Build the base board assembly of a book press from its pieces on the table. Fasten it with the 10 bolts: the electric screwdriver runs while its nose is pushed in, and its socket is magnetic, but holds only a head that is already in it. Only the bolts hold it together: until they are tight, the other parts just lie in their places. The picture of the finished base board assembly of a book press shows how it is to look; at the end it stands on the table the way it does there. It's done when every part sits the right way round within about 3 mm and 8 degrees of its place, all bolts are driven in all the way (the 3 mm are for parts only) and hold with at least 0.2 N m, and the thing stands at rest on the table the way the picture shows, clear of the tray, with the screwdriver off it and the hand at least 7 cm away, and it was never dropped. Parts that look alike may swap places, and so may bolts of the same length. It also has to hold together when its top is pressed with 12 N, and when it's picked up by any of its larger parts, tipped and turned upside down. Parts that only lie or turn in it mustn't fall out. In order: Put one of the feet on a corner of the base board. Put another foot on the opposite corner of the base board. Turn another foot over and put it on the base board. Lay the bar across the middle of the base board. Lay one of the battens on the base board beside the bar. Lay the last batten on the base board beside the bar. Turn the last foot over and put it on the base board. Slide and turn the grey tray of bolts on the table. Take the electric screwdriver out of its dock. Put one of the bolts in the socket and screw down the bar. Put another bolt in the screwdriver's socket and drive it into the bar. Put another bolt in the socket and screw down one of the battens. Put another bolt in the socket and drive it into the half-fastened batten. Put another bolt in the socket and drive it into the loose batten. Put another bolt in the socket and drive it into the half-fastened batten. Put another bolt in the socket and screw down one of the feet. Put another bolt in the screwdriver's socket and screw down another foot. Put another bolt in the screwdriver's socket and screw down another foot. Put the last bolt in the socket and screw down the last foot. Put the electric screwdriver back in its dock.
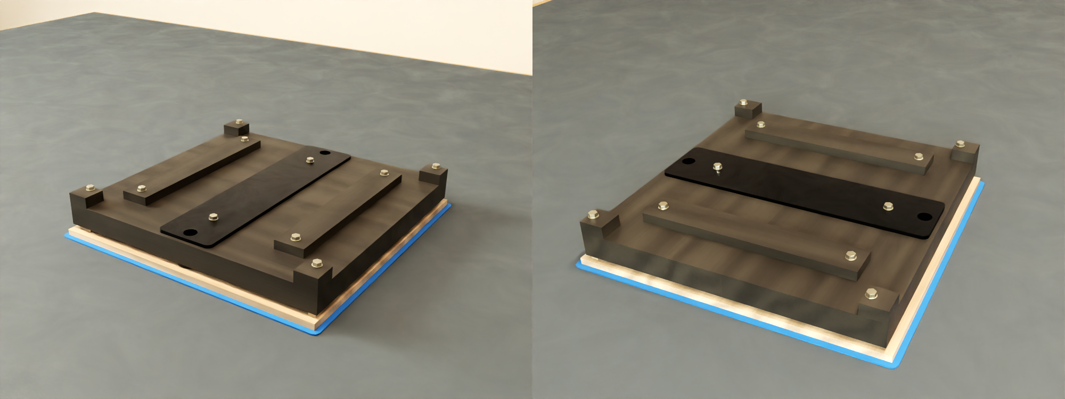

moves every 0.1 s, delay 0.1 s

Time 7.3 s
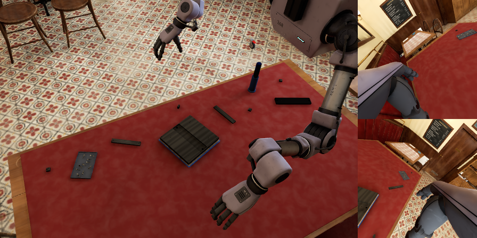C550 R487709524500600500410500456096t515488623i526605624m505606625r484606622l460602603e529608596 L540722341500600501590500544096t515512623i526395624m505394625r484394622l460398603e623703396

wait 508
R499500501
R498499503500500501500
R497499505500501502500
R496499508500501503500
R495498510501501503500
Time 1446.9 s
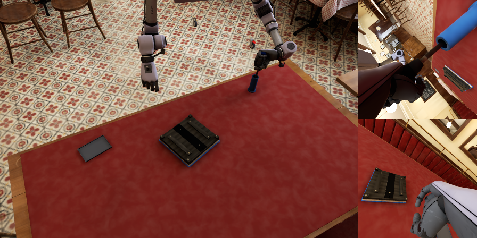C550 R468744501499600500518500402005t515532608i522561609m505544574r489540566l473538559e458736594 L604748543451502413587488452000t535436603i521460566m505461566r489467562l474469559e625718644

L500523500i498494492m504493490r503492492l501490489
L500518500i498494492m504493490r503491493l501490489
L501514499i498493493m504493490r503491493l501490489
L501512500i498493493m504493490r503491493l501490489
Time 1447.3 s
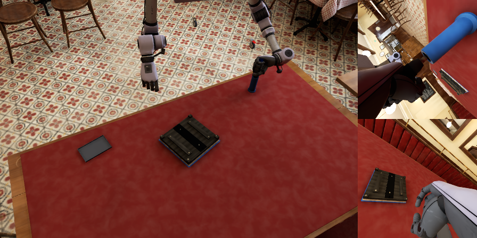C550 R468744501499600500518500402005t515532608i522561609m505544574r489540566l473538559e458736594 L604758543451503413587488452000t535436603i521461566m505461566r489467562l474469559e619722639

L500509500i498493493m504493489r503491493l501490489
L500507500i498494492m504493489r503491493l501490489
L500505500i498494492m504493490r503492493l501490489
L500506500i498494492m504492490r503492493l501490489
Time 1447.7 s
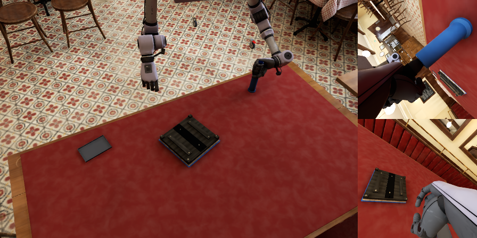C550 R468744501499600500518500402005t515532608i522561609m505544574r489540566l473538559e458736594 L604761543451503413587488451000t535436603i521461566m505462566r489467562l474469559e618724637

Li498493493m504492490r503492492l501490489
Li498493493m504492490r503491492l501490489
Li498493493m504493490r503491493l501490489
Li498493493m504493490r503491493l501490489
Li498494493m504493490r503491493l501490489
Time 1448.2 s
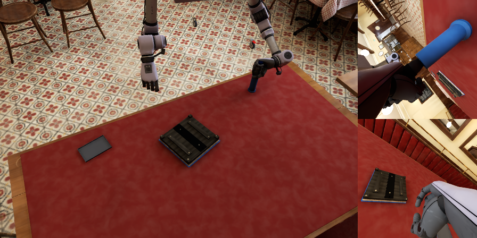C550 R468744501500600500518500402005t515532608i522561609m505544574r489540566l473538559e458736594 L604762542452506413587488452000t535436603i521461566m505461566r489467562l474469559e618723637

Li500499499m500499498r500499499l499496496
Lt499504504i499503509m500499501
L501505501t499521517i499499535m500499517r500500510l500498500
Lt490548523i501472555m500476547r500488539l500499518
Lt488559515i505435547m500446553r497454556l496478542
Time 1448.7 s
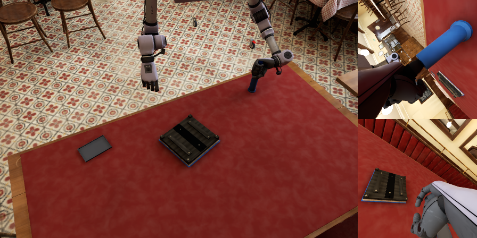C550 R468744501500600500518500402005t515532608i522561609m505544574r489540566l473538559e458736594 L604762543452506412587489452000t535439606i521462572m505462570r489468564l474469561e618723638

L499503500496501502500t486551503i505439521m500437535r495431543l488441542
Lt488530497r496448517l486433519
Lt492514497i501489497m500482500l491457498
Lm500493498r499488498l497485495
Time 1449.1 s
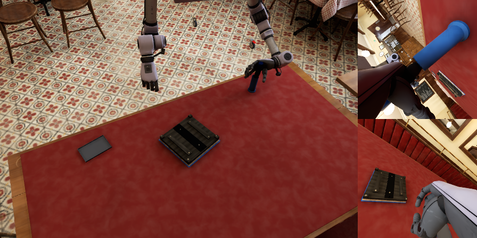C550 R468744501499600500518500402005t515532608i522561609m505544574r489540566l473538559e458736594 L604763543452504413587488451092t519507625i525399626m505400627r485406624l464415609e618724637

Lm500497499l499496498
Ll499498499
L503500505
L506500512
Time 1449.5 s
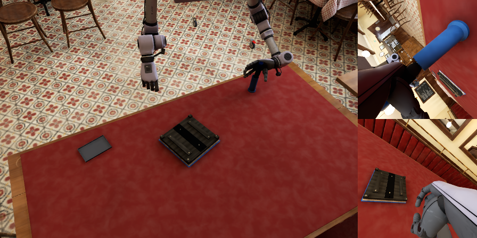C550 R468744501499600500518500402005t515532608i522561609m505544574r489540566l473538559e458736594 L604763543451503413587488451096t515512623i526395625m505394625r484394622l461400605e617724636

L509500518
L511498522
L514494526
L516489529
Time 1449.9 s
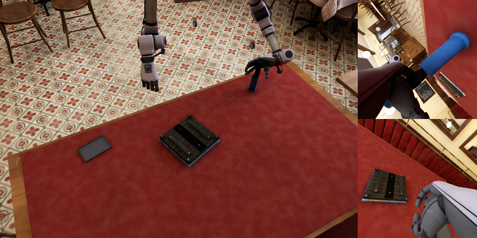C550 R468744501500600500518500402005t515532608i522561609m505544574r489540566l473538559e458736594 L608763550451503413587488451096t515512623i526395625m505394625r484394622l460399603e620721642

L517487529
L516486529
L513488523
L509491515
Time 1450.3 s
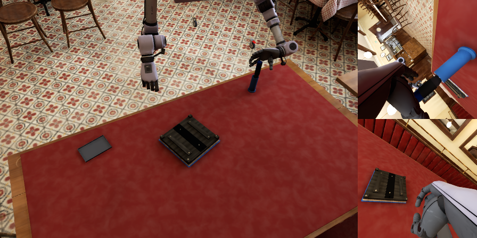C550 R468744501500600500518500402005t515532608i522561609m505544574r489540566l473538559e458736594 L615757563451503413587488451096t515512623i526395625m505394625r484394622l460398603e628712653

L504496507
hold
hold
L500500500
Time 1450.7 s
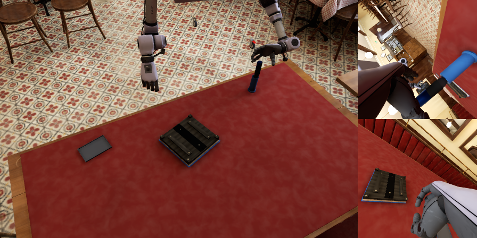C550 R468744501500600500518500402005t515532608i522561609m505544574r489540566l473538559e458736594 L618755567451503413587488451096t515512623i526395625m505394625r484394622l460398603e631707656

hold
hold
hold
hold
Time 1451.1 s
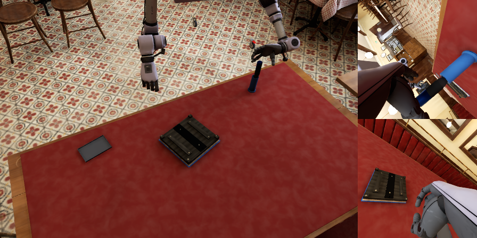C550 R468744501499600500518500402005t515532608i522561609m505544574r489540566l473538559e458736594 L618755567451503413587488451096t515512623i526395625m505394625r484394622l460398603e631707656

hold
hold
hold
hold
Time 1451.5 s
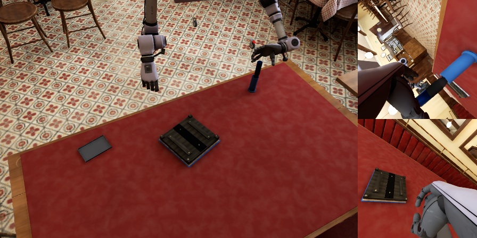C550 R468744501499600500518500402005t515532608i522561609m505544574r489540566l473538559e458736594 L618755567451503413587488451096t515512623i526395625m505394625r484394622l460398603e631707656

done
